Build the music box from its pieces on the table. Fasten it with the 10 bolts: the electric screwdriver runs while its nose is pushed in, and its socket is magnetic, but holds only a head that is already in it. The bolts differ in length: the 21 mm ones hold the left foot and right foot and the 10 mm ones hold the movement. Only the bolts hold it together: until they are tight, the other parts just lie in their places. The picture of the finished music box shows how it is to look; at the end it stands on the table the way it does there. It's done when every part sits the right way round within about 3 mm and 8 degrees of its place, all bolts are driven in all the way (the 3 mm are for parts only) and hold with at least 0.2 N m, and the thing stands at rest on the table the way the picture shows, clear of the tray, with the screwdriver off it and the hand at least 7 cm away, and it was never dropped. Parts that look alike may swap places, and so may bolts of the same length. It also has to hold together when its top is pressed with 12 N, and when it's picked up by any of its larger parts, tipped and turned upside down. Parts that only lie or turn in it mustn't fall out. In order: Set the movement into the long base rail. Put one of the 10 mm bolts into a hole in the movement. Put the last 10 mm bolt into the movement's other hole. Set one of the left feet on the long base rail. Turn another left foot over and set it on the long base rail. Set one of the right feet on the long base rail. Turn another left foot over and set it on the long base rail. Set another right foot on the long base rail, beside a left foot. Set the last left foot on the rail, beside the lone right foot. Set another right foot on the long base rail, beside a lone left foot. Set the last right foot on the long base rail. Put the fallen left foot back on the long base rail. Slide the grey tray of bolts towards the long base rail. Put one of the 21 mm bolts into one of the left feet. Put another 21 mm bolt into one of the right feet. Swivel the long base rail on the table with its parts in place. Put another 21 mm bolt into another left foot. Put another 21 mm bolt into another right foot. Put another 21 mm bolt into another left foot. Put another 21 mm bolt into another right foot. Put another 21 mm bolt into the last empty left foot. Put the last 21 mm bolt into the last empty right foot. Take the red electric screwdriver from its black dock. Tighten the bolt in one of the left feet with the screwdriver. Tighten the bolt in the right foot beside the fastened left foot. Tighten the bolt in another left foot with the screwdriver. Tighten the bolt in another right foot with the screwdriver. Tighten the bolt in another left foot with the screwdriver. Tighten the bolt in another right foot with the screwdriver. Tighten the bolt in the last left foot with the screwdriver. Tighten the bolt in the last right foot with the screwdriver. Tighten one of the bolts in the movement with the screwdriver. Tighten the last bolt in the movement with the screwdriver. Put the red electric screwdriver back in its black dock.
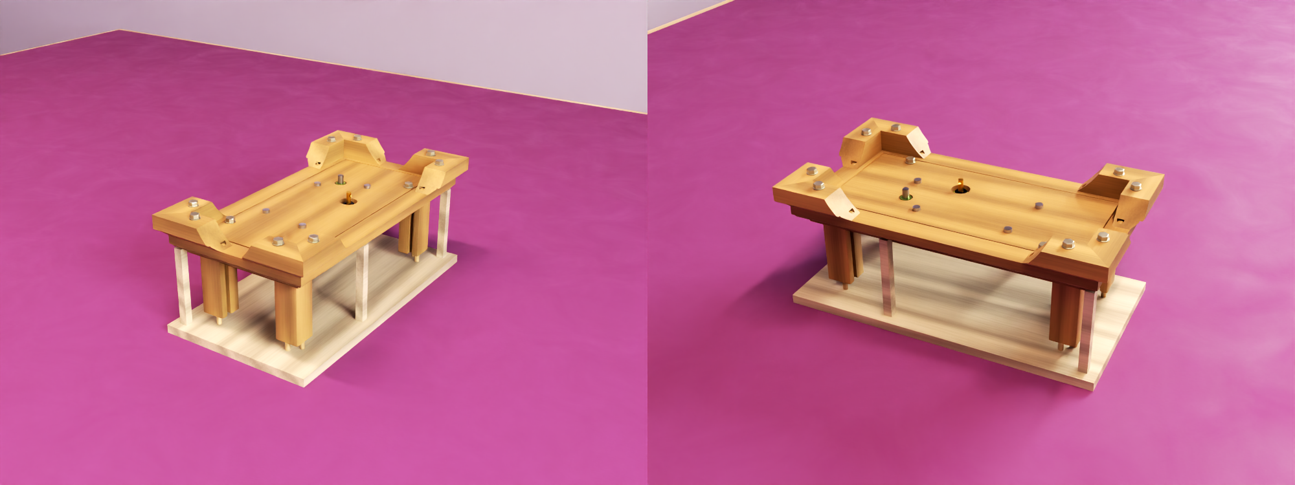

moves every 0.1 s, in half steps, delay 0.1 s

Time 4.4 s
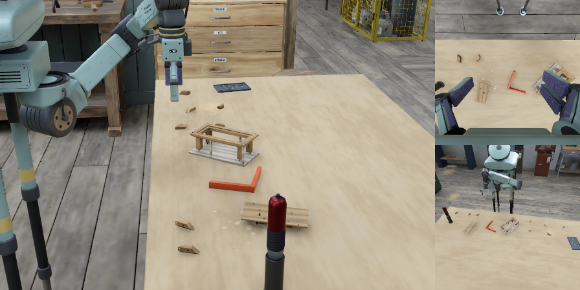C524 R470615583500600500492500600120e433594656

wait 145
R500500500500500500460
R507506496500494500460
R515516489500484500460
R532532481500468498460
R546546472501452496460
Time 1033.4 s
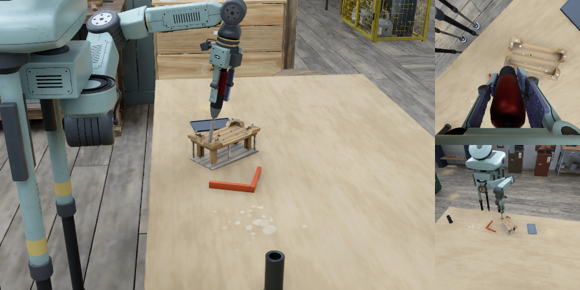C524 R500632627478598501556512582035e426586632

R530512497503500519500
R528514497501500519500
R525512498502500517500
R519510499501500513500e540496489
R511504499
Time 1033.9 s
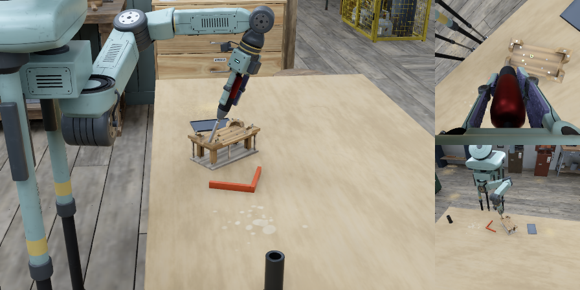C524 R507634626460592503553521582035e442585629

R504500499
R502498500
R502496500
R502496500e497492497
R500494500
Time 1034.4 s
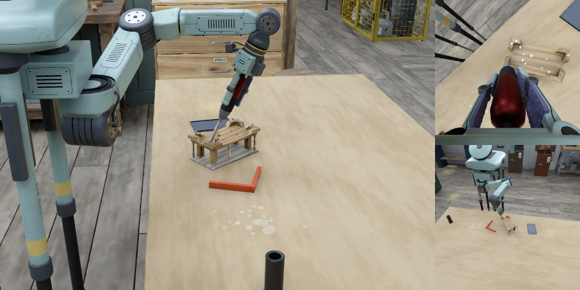C524 R508634626460591502553521582035e443584628

R500494500
hold
hold
hold
hold
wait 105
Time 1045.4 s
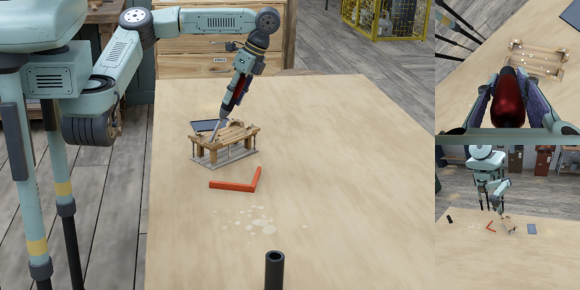C524 R508634626460591502553521582035e443584628

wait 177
R496496501499500498500
R494494500499500496500
R492492500500500494500e484506506
R492490498
R492490500499500496500e483510508
R494488500500500494500
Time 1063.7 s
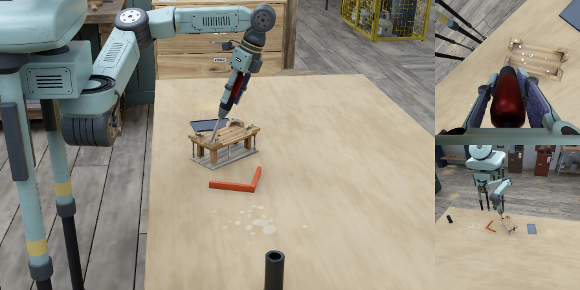C524 R506632626463593502554520582035e439585629

R492490500500500494500
R492486500500500494500e478504505
R488480499499500487500
R484478500499500481500e451516513
R477476500498500475500
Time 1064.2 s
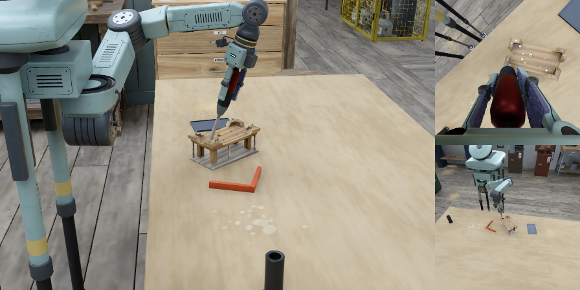C524 R504629626472596502555515582035e431586631

R475480502498500468500e415504503
R470486503496500466500e402498498
R473496501497500470500e411502494
R482506499498502483500
R492512500500502494500
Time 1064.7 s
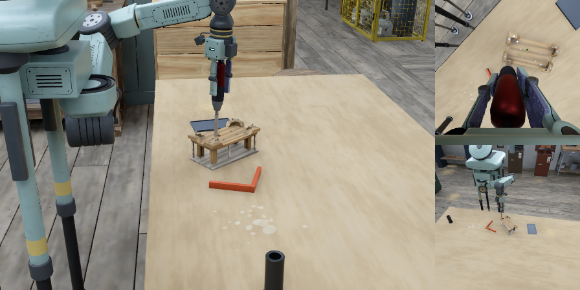C524 R497627627499600500558501582035e410588632

R498506500
hold
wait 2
R500498500
hold
hold
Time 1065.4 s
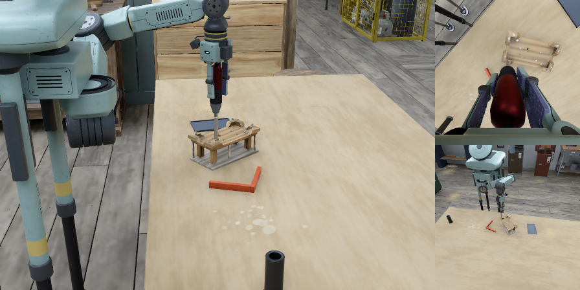C524 R497628627499600500559501581035e409588632

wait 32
R500498500500498498500
R498500501
R498502501
R500502502
R500502500
R500502500
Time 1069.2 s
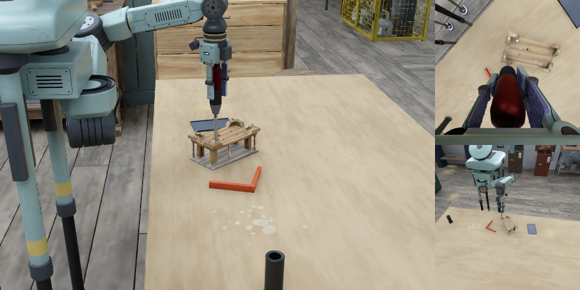C524 R496629627500600500558500582035e409589632

hold
hold
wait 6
R500498498
R500502498
R502506499
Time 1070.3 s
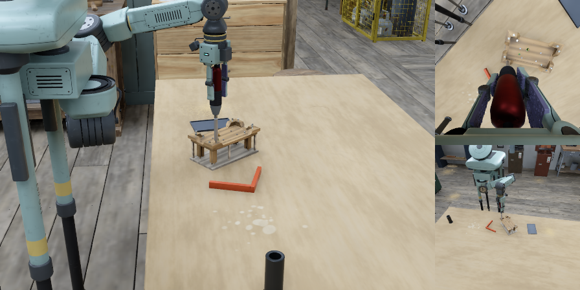C524 R497630627500600500558500582035e409589632

R500510500
hold
R500506500
hold
hold
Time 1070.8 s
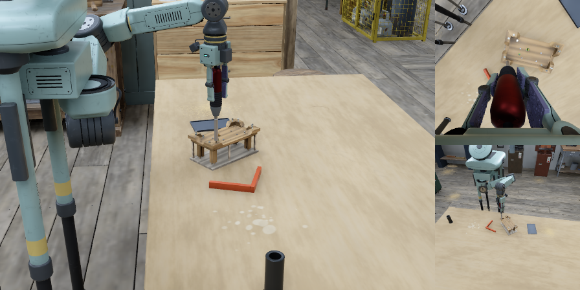C524 R497630627500600500558500582035e409589632

hold
hold
hold
R500506500
hold
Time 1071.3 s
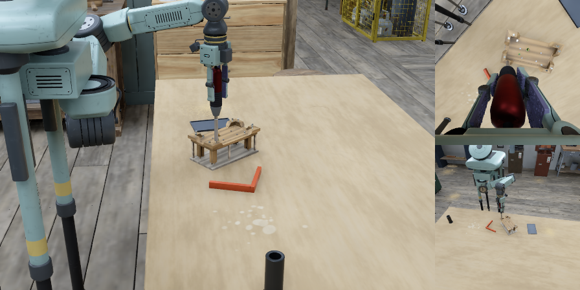C524 R497630627500600500558500582035e409589632

hold
hold
hold
R500506500
hold
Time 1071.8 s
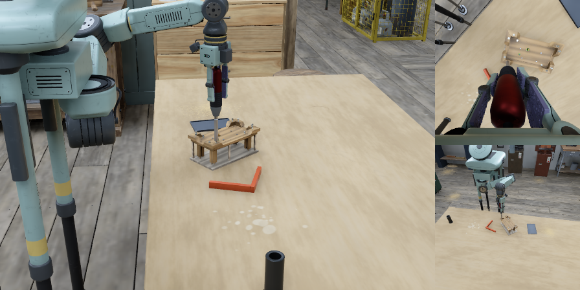C524 R497630627500600500558500582035e409589632

hold
hold
hold
Re494478490
hold
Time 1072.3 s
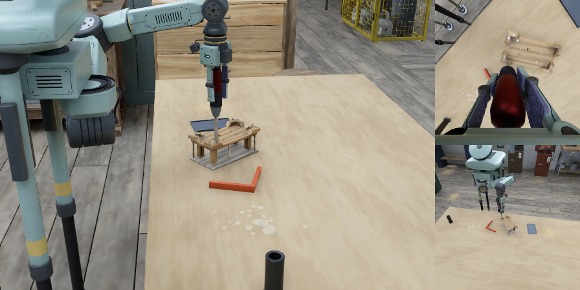C524 R497631627500600500558500582035e408588631

hold
hold
hold
hold
hold
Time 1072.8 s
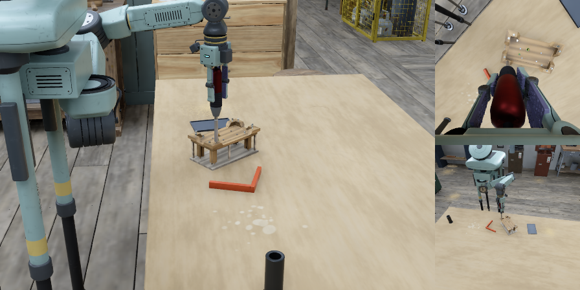C524 R497631627500600500558500582035e408586631

hold
hold
hold
hold
hold
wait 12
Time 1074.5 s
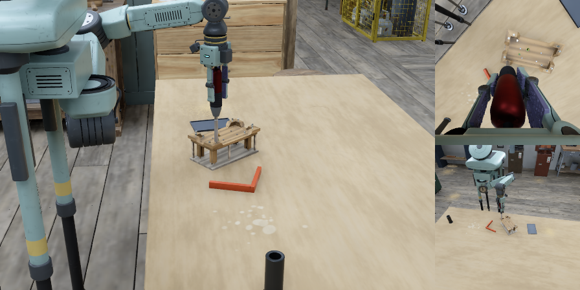C524 R497631627500600500558500582035e408587631

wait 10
R500506500
R500510500
R500516500
R500518500
R500520500
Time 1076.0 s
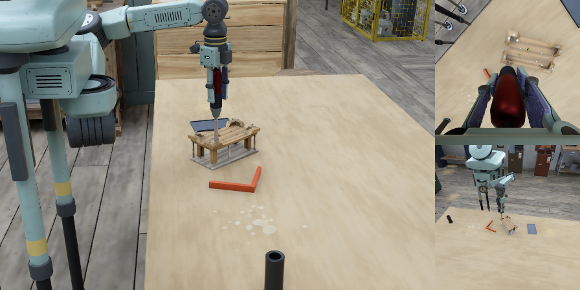C524 R497631627500600500558500582035e408587631

hold
hold
R500520500
hold
hold
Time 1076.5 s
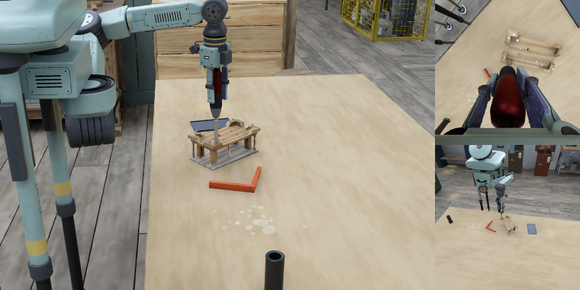C524 R497632627501600500558499582035e408587631

hold
hold
R500520500
hold
hold
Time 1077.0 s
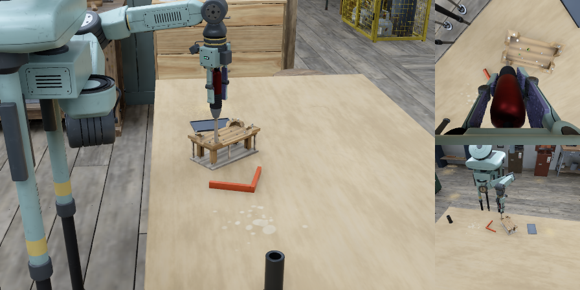C524 R496632627501600500558499582035e408587631

hold
hold
R502518500
hold
R502518500
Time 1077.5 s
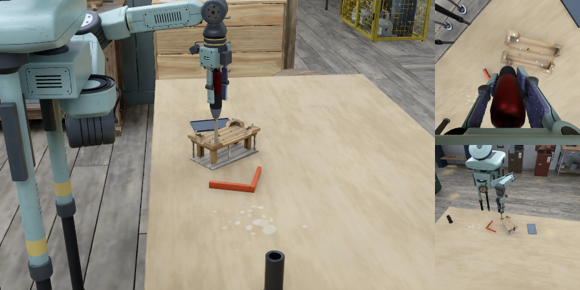C524 R497632627500600500558500582035e408587631

hold
hold
hold
R500518500
hold
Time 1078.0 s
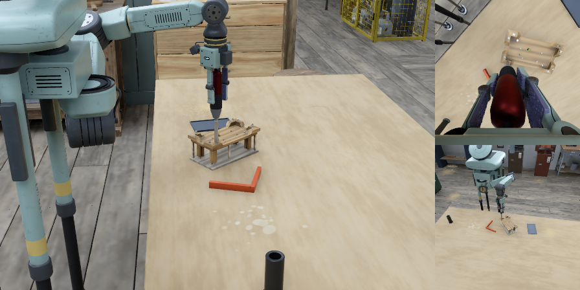C524 R497632627500600500558500582035e408587631

hold
R502518500
hold
R500518500
R500520500
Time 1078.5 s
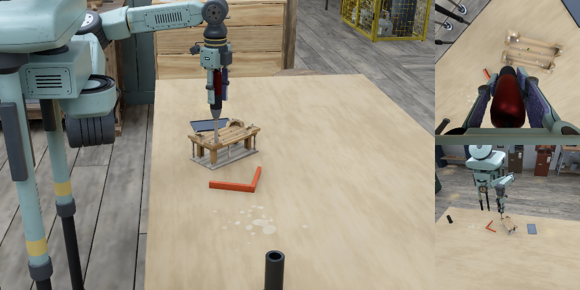C524 R497632627500600500557499582035e408587631

hold
hold
hold
hold
R500520502
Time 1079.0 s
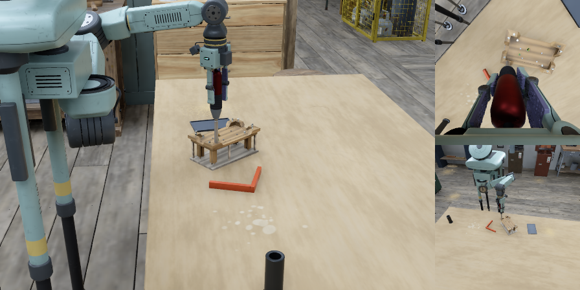C524 R497632627500600500558499582035e408587631

hold
R500522502
R500522500
hold
hold
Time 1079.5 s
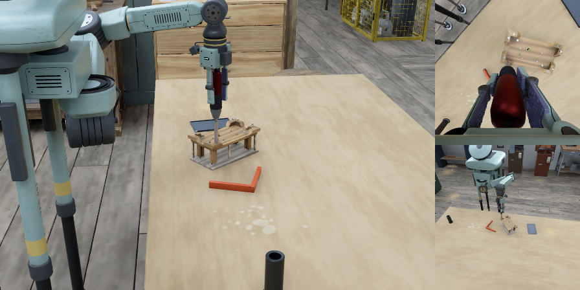C524 R497632627501600500558499582035e408587631

hold
hold
hold
hold
hold
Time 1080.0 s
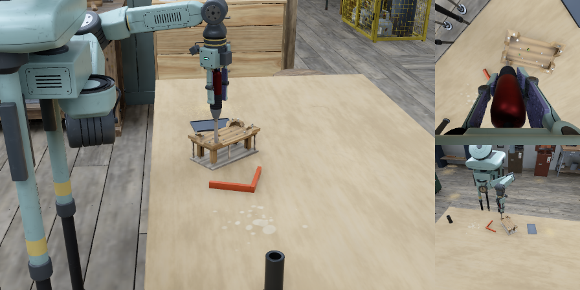C524 R497632627501600500558499582035e408587631

hold
hold
hold
hold
hold
hold
